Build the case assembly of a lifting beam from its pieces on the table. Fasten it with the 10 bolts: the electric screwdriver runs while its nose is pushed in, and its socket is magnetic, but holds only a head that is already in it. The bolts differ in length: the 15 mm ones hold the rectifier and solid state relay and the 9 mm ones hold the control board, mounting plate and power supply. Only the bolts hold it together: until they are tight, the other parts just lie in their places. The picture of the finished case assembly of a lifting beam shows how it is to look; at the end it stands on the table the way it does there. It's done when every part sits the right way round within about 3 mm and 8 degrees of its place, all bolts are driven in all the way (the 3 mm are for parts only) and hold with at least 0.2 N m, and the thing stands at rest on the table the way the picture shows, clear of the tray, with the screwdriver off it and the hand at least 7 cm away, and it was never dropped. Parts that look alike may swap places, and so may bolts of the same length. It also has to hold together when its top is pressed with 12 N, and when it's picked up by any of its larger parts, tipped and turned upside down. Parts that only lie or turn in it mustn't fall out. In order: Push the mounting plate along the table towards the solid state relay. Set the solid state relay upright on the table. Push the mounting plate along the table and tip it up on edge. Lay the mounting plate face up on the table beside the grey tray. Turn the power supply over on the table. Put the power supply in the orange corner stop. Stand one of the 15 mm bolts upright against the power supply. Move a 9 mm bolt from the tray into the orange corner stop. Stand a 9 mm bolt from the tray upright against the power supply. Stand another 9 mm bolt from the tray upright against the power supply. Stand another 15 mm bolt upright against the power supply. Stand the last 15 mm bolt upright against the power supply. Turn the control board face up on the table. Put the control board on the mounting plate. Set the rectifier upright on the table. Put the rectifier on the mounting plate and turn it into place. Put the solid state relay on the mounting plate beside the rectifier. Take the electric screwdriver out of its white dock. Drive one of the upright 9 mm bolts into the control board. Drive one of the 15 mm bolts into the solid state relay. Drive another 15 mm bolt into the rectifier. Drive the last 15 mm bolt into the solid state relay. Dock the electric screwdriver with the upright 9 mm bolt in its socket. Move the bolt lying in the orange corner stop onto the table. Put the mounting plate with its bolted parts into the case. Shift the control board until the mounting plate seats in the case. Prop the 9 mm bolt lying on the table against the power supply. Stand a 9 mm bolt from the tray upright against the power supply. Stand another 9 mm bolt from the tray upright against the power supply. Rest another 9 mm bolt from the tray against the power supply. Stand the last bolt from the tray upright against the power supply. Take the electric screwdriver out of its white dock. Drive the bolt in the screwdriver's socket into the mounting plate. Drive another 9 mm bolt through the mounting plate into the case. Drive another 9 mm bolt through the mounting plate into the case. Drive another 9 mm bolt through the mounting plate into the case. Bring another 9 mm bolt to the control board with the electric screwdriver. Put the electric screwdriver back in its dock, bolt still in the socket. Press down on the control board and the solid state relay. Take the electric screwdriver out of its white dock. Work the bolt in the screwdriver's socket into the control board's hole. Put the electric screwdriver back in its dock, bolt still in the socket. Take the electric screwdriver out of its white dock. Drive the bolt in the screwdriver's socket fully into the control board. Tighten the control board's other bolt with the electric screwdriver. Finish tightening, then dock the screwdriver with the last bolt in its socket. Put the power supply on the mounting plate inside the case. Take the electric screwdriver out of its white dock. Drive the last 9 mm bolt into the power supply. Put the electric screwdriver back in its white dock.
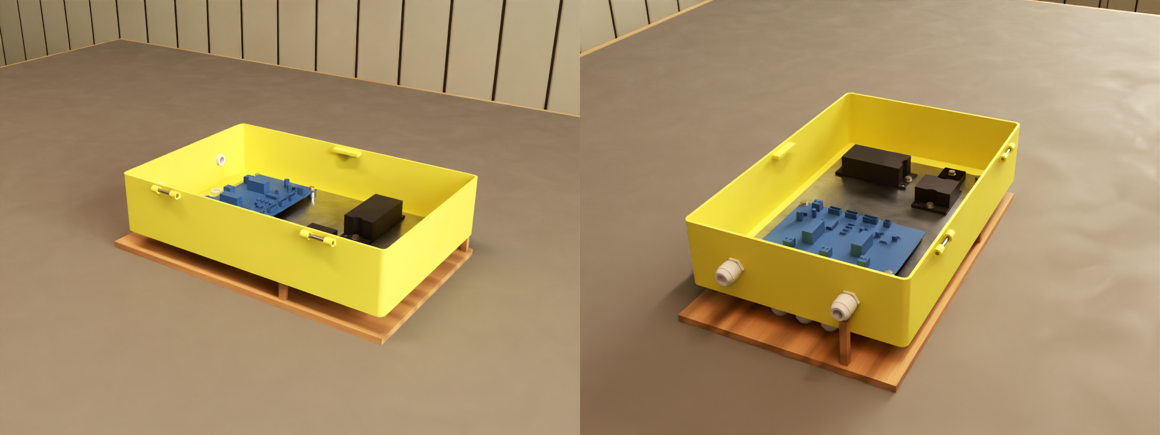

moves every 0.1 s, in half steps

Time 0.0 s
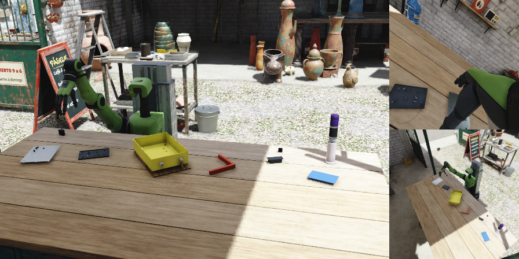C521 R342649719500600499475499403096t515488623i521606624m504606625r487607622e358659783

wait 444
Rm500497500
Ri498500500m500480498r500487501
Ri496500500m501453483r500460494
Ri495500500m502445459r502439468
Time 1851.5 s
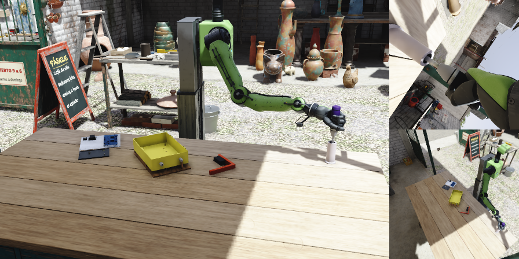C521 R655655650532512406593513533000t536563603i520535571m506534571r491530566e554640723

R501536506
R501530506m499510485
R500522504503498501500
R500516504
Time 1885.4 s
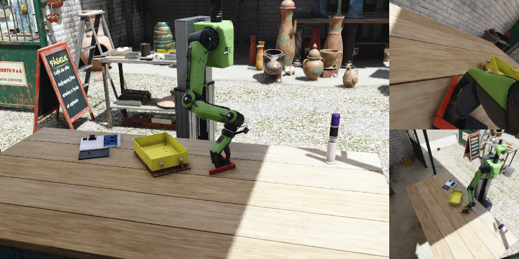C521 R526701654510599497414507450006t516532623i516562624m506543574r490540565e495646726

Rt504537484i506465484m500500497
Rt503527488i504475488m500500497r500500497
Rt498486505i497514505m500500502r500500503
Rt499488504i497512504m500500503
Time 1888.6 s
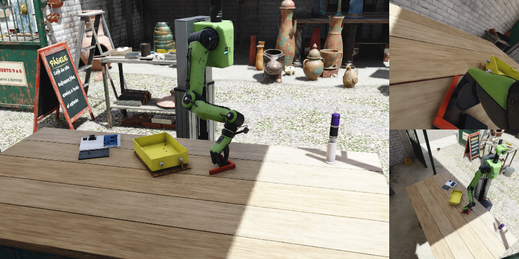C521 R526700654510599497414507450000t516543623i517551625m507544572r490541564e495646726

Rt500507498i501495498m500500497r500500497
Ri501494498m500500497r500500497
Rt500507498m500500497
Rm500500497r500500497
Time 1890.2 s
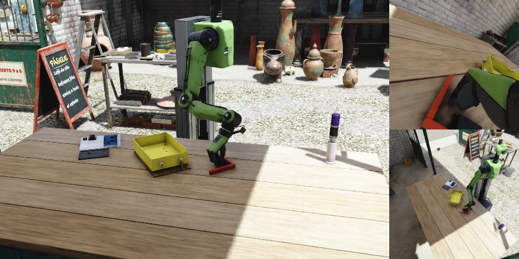C521 R521701656507600495413504451000t515544623i517551625m507545563r490543556e491647728

R484498499499500503500
R482498500499502503500
R482498500497502504500
R486500498
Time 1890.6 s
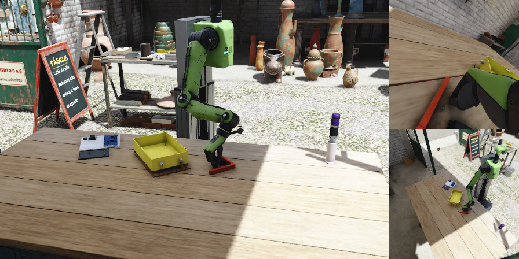C521 R518701656505600494413502451000t515544623i517551625m507545563r490543556e488646728

R491500500
R496500500
hold
R498500501
R498500501500500500500
hold
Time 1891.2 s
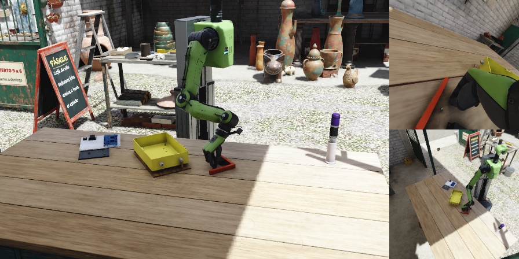C521 R517701656505600493413501451000t515544623i517551625m507545563r490543556e487646728

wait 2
Rt500503499i500497499m500500502r500499502
Rt500497500i499502500m500499505r500499505
Rt500493501i499506501m500497508r500500507
Rm500499508r500500507
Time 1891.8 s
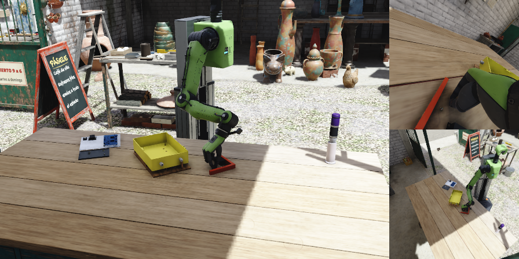C521 R517701656505600493413501451000t515539624i516555625m507543569r490542562e487646728

Rr500499505
Rt500498500m499501503r500498503
Rm499500502
hold
Rm500500501
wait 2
Rt500497500i499503500
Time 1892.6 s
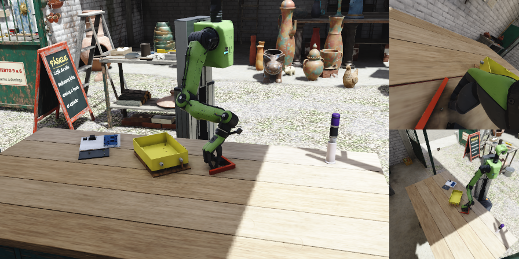C521 R517701656505600493413501451000t515536624i516557626m506544574r490540566e487646728

hold
hold
Ri500501500
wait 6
R500498500
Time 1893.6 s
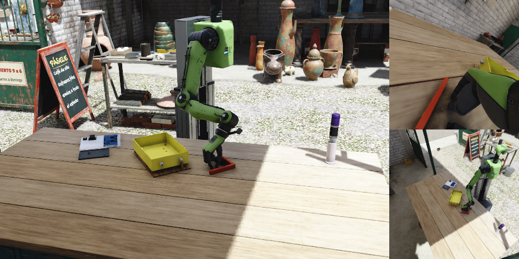C521 R517701656505600493413501451003t515534624i516559626m506544574r490540566e487646728

R500496500
R500490500
R500484500499500503500
R501478502
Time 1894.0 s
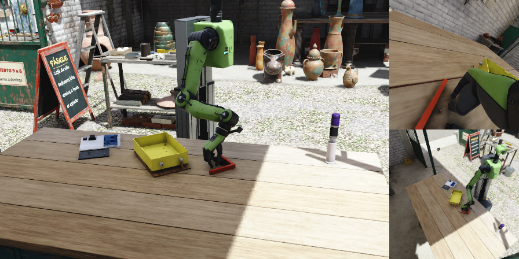C521 R517698656504600493413500451003t515534624i516559626m506544574r490540566e487646727

R500472513499502503500
R498472523497502504500
R496482520
R499492507
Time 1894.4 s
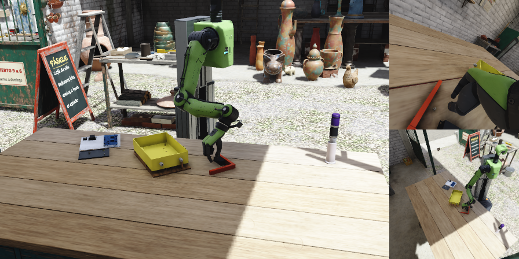C521 R516694659502600491412498452003t515534624i516559626m506544574r490540566e484645728

hold
R502500499
hold
hold
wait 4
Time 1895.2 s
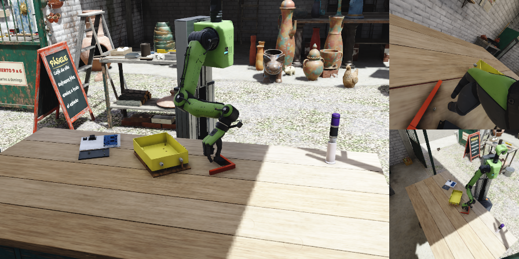C521 R516694659502600492412498452003t515534624i516559626m506544574r490540566e484645728

hold
hold
hold
hold
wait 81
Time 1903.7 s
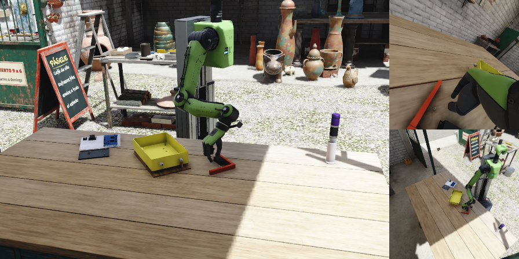C521 R516694659502600492412498452003t515534624i516559626m506544574r490540566e484645728

hold
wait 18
B500500501
R505500502502498499500 B500500510
R522496500503494496500 B500500526
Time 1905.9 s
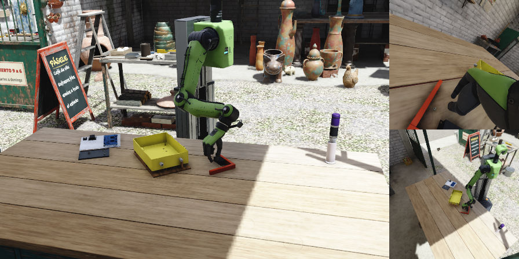C521 R518694659502600492413498451003t515534624i516560626m506544574r490540566e485646728

R545494501504490494500 B500500541
R552492502505488491500 B500500545
R535496503 B500500535
R496500500500500500500 B500500517
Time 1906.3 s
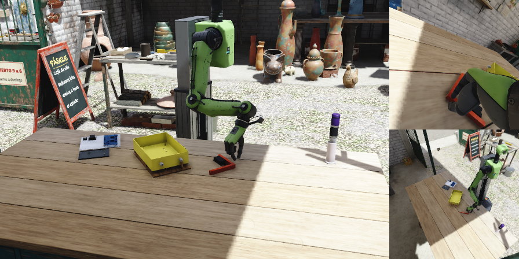C521 R545693662507600496423503436003t515534624i516560626m506544574r490540566e500647725

R462504494496508506500
R450506493494512507500
R463506496495510504500
R481502498497506504500
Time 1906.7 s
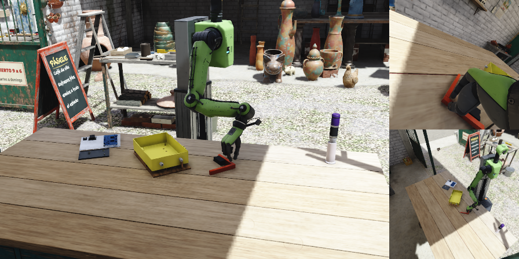C521 R538694660503600493419498441003t515534624i516560626m506544574r490540566e497646724

hold
hold
hold
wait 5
R497500499497500499500t500499500i500501500
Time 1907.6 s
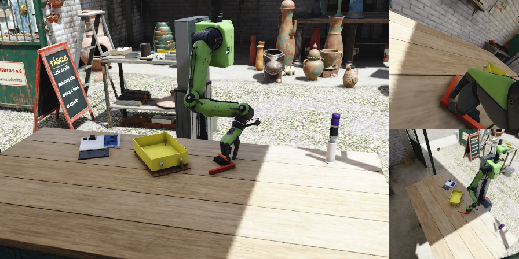C521 R537694660503600492419498442003t515534624i516560626m506544574r490540566e496645724

R488498499492504497500
R477496498485506496500
R466494498480508494500
R462494498476510491500
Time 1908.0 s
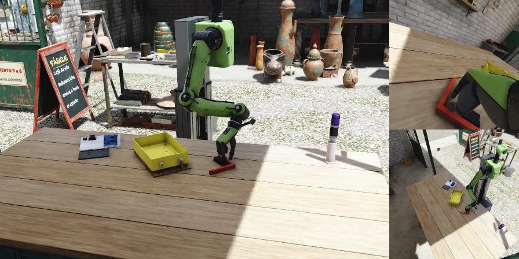C521 R533693659505598483417495445004t515533624i516560626m506544574r490540566e490644725

R462496500475510490500
R468498502477508489500
R473502504481506489500
R478504506486504489500
